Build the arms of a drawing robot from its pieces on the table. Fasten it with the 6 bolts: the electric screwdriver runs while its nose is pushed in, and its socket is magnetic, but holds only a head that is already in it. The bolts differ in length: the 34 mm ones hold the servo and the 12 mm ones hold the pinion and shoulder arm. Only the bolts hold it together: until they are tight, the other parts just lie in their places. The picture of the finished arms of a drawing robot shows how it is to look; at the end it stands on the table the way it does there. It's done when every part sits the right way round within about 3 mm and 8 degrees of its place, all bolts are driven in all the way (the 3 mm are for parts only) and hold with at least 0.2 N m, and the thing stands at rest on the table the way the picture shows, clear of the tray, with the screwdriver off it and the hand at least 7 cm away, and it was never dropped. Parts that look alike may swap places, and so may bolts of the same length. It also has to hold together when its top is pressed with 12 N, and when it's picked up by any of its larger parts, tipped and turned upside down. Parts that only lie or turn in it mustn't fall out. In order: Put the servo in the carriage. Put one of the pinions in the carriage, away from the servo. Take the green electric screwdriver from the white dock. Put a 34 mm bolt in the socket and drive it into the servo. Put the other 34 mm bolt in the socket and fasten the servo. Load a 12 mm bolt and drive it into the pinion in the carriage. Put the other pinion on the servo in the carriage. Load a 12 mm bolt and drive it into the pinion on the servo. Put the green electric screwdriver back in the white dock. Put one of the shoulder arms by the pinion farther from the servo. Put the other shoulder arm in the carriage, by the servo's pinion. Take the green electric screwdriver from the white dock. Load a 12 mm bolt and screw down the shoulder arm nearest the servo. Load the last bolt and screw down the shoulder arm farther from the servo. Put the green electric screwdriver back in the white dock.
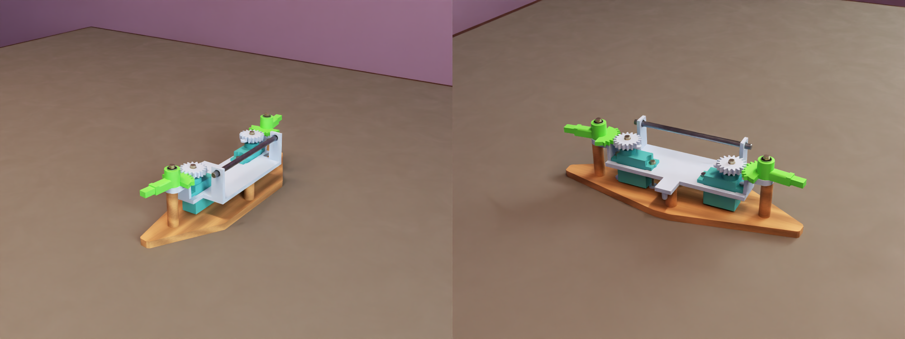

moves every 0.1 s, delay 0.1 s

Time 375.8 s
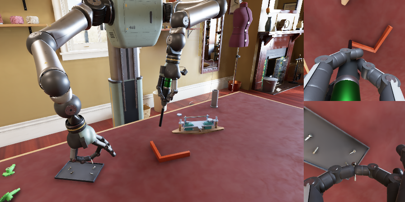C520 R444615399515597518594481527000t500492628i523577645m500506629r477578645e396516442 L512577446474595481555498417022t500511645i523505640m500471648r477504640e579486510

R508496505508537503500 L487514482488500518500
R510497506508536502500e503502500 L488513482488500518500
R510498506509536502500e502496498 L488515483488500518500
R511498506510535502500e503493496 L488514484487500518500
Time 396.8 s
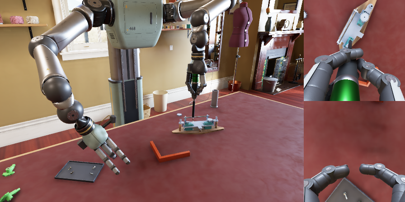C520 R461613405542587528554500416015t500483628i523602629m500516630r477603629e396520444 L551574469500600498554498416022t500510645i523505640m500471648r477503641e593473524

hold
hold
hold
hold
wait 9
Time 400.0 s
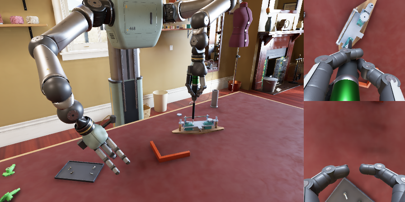C520 R461613405542587528554500416015t500483628i523602629m500516630r477603629e396520444 L551576469500600498554498416022t500510645i523505640m500471648r477503641e593474523

hold
hold
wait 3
L501499501
L503499501
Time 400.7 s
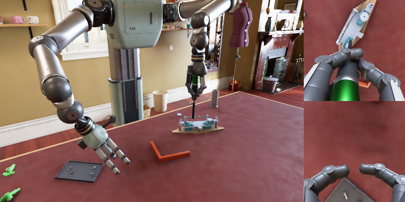C520 R461613405542587528554500416015t500483628i523602629m500516630r477603629e396520444 L551576468500600498554498416022t500510645i523505640m500471648r477503641e592474523

L504500501
hold
L499500502
L497500504
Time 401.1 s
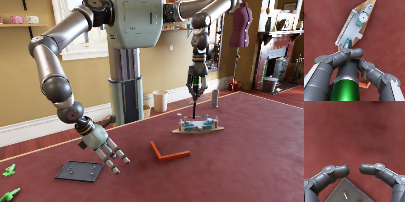C520 R461613405542587528554500416015t500483628i523602629m500516630r477603629e396520444 L551576468500600498554498416022t500510645i523505640m500471648r477503641e593475523

L496500504
hold
L500500501
L502500498
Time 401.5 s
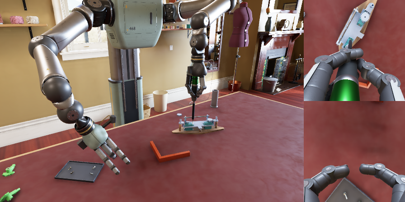C520 R461613405542587528554500416015t500483628i523602629m500516630r477603629e396520444 L551577468500600498554498416022t500510645i523505640m500471648r477503641e593475523

L502500498
L501500500
L501500503
L501500506
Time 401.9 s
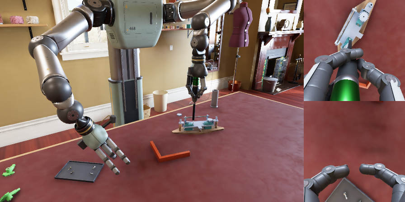C520 R461613405542587528554500416015t500483628i523602629m500516630r477603629e396520444 L551577468500600498554498416022t500510645i523505640m500471648r477503641e592475523

L501500506
L500500504
L500500501
L499500499
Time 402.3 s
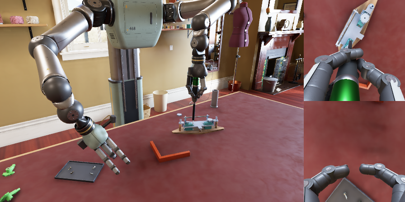C520 R461613405542587528554500416015t500483628i523602629m500516630r477603629e396520444 L551578469500600497554498416022t500510645i523505640m500471648r477503641e593476523

hold
hold
hold
hold
hold
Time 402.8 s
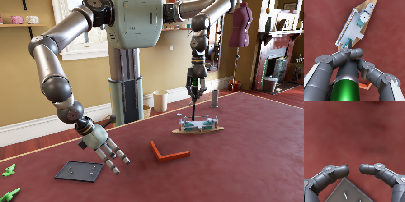C520 R461613405542587528554500416015t500483628i523602629m500516630r477603629e396520444 L551578468500600498554498416022t500510645i523505640m500471648r477503641e593476523

hold
L500500501
L500502502
L500503502
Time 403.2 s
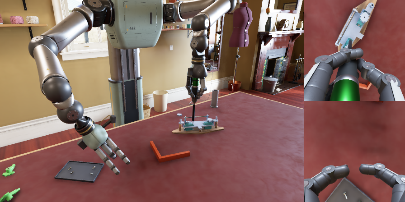C520 R461613405542587528554500416015t500483628i523602629m500516630r477603629e396520444 L551579468500600498554498416022t500510645i523505640m500471648r477503641e592476523

L500503502
L500503502
L500504501
L500503501
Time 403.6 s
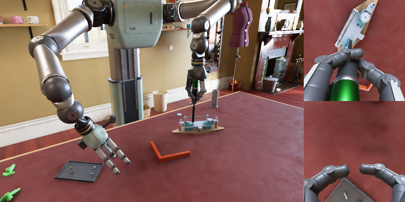C520 R461613405542587528554500416015t500483628i523602629m500516630r477603629e396520444 L551581469500600498554498416022t500510645i523505640m500471648r477503641e592478522

L499501501
L499500501r500499500
L500501502
hold
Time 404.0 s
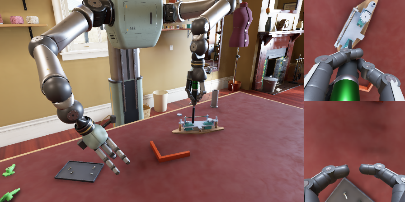C520 R461613405542587528554500416015t500483628i523602629m500516630r477603629e396520444 L551582468500600498554498416022t500510645i523505640m500471648r477503641e592478522

Lr500502499
hold
hold
Lr500501500
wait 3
L500499501
L500501501
L500503501
L500505502
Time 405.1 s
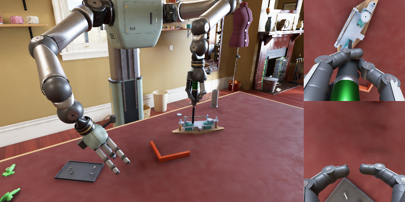C520 R461613405542587527554500416015t500483628i523602629m500516630r477603629e396520444 L551582468500600498554498416022t500510645i523505640m500471648r477504641e592479522

L501505502
L501504502
L501504502r500500499
L501505502
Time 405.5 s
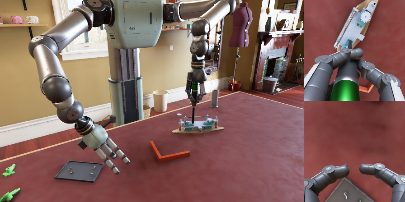C520 R461613405542587528554500416015t500483628i523602629m500516630r477603629e397520444 L551583468500600498554498416022t500510645i523505640m500471648r477504640e592479522

Lr500499500
L501504502
L501505502
hold
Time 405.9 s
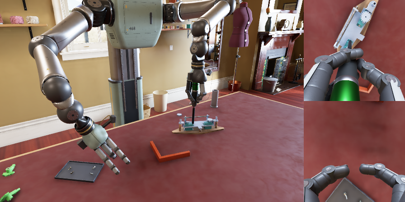C520 R461613405542587527554500416015t500483628i523602629m500516630r477603629e397520444 L551584468500600498554498416022t500510645i523505640m500470648r477503640e592480522

L501506503
hold
hold
hold
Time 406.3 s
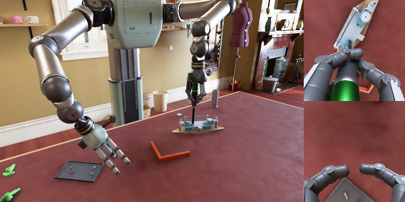C520 R461613405542587527554500416015t500483628i523602629m500516630r477603629e397520444 L551584468500600498554498416022t500510645i523505640m500470648r477503640e592480522

hold
hold
hold
L501506502
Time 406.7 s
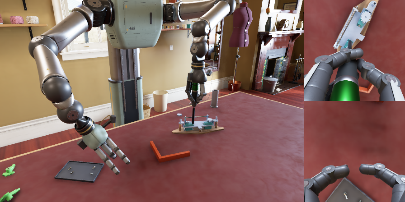C520 R461613405542587528554500416015t500483628i523602629m500516630r477603629e397520444 L551584468500600498554498416022t500510645i523505640m500470648r477503640e592480522

hold
Lr500499501
L500506503499500499500
hold
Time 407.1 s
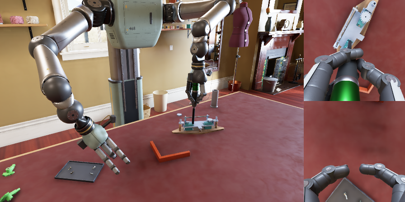C520 R461613405542587527554500416015t500483628i523602629m500516630r477603629e397520444 L551584468500600497554498416022t500510645i523505640m500470648r477503641e592480522

hold
Lr500501500
hold
hold
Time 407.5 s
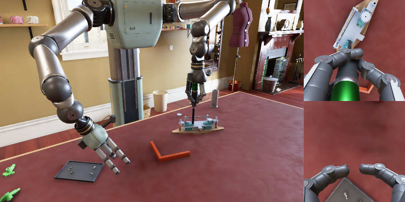C520 R461613405542587527554500416015t500483628i523602629m500516630r477603629e397520444 L551584468500600497554497416022t500510645i523505640m500470648r477503641e592480522

hold
L501506502
hold
hold
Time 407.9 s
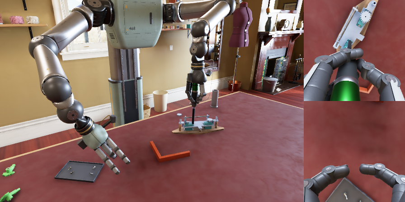C520 R461613405542587527554500416015t500483628i523602629m500516630r477603629e397520444 L551584468500600497554497416022t500510645i523505640m500470648r477503641e592480522

hold
L501506503
hold
hold
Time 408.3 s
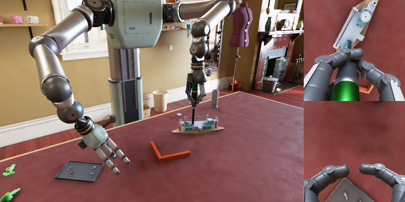C520 R461613405542587527554500416015t500483628i523602629m500516630r477603629e397520444 L551584468500600497554497416022t500510645i523505640m500470648r477503641e592480522

L501506502
hold
hold
hold
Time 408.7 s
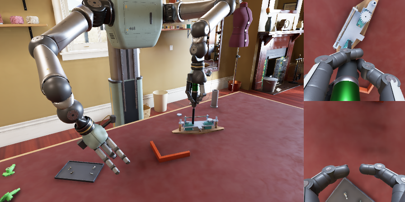C520 R461613405542587527554500416015t500483628i523602629m500516630r477603629e397520444 L551585468500600497554497416022t500510645i523505640m500470648r477503641e592480522

L501506503
hold
hold
L501506502
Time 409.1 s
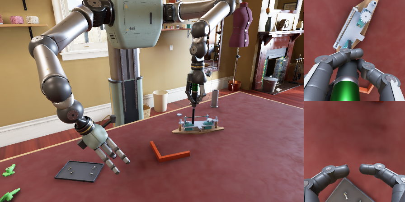C520 R461613405542587527554500416015t500483628i523602629m500516630r477603629e397520443 L551585468500600497554497416022t500510645i523505640m500470648r477503641e592480522

hold
hold
L501506503
hold
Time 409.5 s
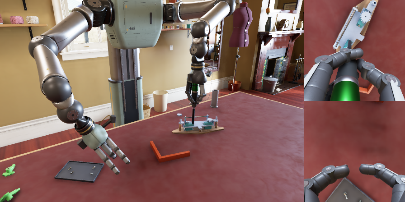C520 R461613405542587527554500416015t500483628i523602629m500516630r477603629e397520443 L551585468500600497554497416022t500510645i523505640m500470648r477503641e592480522

L501506502
hold
Lm500539485
L501506503
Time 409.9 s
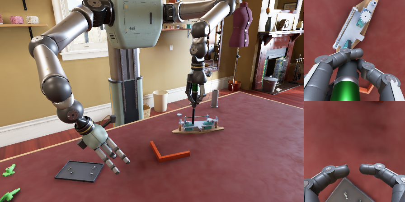C520 R461613405542587527554500416015t500483628i523602629m500516630r477603629e397520443 L551585468500600497554497416022t500510645i523505640m500470648r477503641e592480522

hold
L501507503
hold
L501506502
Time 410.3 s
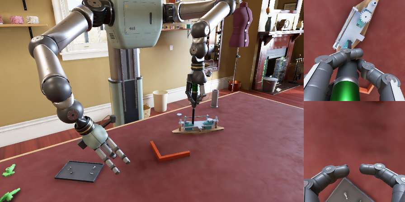C520 R461613405542587527554500416015t500483628i523602629m500516630r477603629e397520443 L551585468500600497554497416022t500510645i523505640m500470648r477503641e592481522

hold
hold
L501506503r500499500
hold
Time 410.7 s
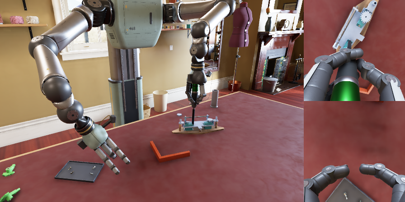C520 R461613405542587527554500416015t500483628i523602629m500516630r477603629e397520443 L551585468501600497555497416022t500510645i523505640m500470648r477504641e592481522

hold
hold
L501507503
hold
hold
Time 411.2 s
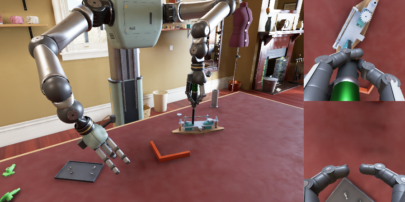C520 R461613405542587527554500416015t500483628i523602629m500516630r477603629e397520443 L551585468500600497554497416022t500510645i523505640m500470648r477503641e592481522

L502506502
hold
hold
L501507503
hold
L501506503
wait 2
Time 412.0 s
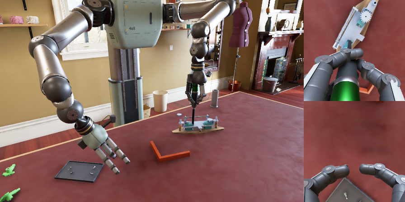C520 R461613405542587527554500416015t500483628i523602629m500516630r477603629e397520443 L551585468500600497554497416022t500510645i523505640m500470648r477503641e592481522

hold
hold
hold
hold
L501507503
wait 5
Le505584517
hold
Lt500472482m500534491r500502499
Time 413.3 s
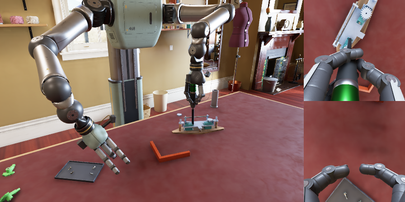C520 R461613405542587527554500416015t500483628i523602629m500516630r477603629e396520444 L550585468500600497554497416022t500510645i523505640m500470648r477502641e594498525

L505506505
L501501503
L501497503500500500500m500536490e501493499
L504498505499500502500
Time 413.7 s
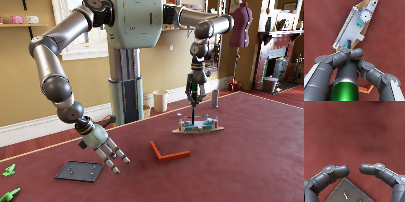C520 R461613405542587528554500416015t500483628i523602629m500516630r477603629e396520444 L551584468500600496554497416022t500509644i523505640m500469649r477503641e595499527

L508500508497500504500e512495516
L513502512494500509500e521495531
L517503514491500512500
L519504516490500514500m500536489
